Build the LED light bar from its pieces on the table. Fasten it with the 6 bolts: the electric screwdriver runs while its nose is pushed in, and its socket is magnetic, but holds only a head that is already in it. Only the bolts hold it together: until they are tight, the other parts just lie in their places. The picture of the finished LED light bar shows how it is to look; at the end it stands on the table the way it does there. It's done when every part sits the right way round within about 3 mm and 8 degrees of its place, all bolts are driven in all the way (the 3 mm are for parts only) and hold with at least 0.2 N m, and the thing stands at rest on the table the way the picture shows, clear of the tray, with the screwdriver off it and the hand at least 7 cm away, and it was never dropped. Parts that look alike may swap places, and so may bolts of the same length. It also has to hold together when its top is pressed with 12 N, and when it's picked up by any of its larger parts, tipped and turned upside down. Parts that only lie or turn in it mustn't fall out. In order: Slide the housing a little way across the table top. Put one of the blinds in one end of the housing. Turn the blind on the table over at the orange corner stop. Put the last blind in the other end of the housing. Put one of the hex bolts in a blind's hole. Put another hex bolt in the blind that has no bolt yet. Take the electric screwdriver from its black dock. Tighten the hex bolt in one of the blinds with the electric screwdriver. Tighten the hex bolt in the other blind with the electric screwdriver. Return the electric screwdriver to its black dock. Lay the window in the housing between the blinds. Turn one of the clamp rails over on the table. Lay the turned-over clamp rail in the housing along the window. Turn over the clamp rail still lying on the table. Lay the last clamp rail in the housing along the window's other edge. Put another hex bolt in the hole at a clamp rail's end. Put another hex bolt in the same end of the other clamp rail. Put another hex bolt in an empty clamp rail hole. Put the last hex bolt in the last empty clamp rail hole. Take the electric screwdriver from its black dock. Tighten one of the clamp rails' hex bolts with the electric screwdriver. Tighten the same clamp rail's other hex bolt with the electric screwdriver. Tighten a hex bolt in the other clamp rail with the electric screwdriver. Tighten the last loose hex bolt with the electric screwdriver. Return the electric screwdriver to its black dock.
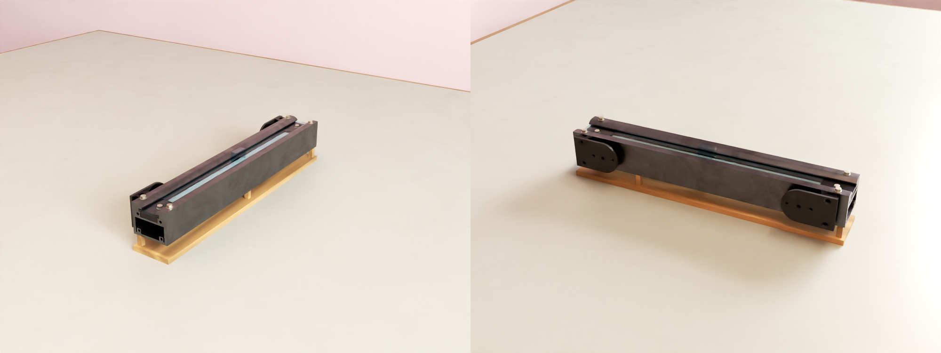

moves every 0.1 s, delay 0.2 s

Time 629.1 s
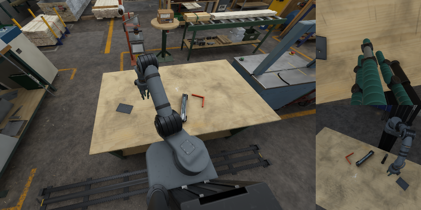C556 R469686401501600499569500572034e486574359

R482501502500488501500
R490500501501493501500
R496500500
hold
hold
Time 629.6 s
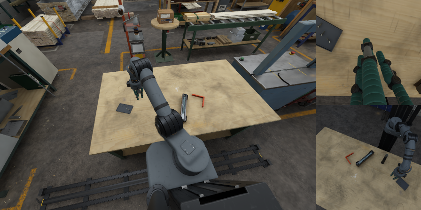C556 R456686402501600499544500590034e480579359

hold
hold
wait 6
B500501500
B500509500
R500500500 B500522500
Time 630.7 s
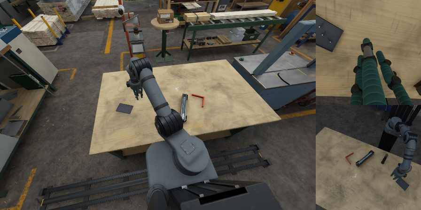C556 R456686402500600500544500590034e479579359

B500537500
B500549500
B500555500
B500554500
B500549500
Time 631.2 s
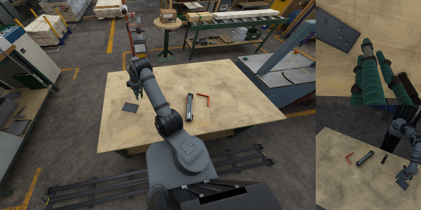C556 R456686402500600500544500590034e479579359

B500539499
B500525499
hold
hold
hold
